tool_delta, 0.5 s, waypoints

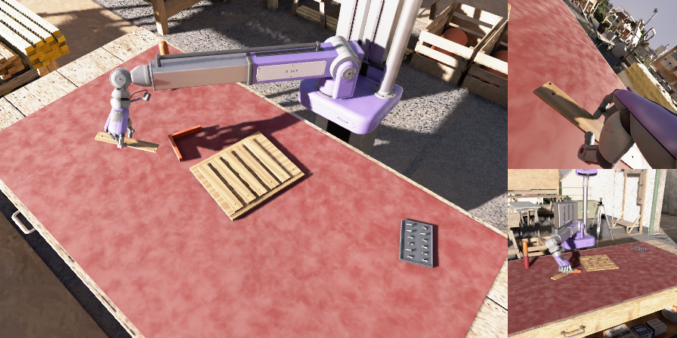R -458 1031 968, 0 100 4, -21 4 -98, 9, tips 17 27 105, 18 68 105, 7 33 76, -8 29 69, -17 31 61. Base. Camera 1092, 0 77 63, 100 0 0

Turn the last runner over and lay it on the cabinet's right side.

R500499500500500500496t500504499i501497499m500500502r500501500l501500501 B500500500
